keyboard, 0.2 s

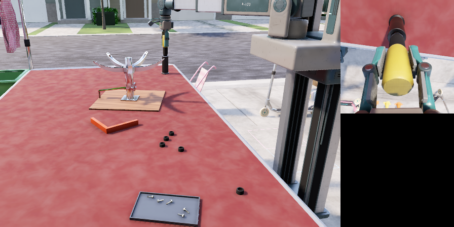R -31 272 1865, -2 100 0, -37 -1 93, 34. Base. Camera 456, 0 36 93, 100 0 0

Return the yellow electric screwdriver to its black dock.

> a1 z16
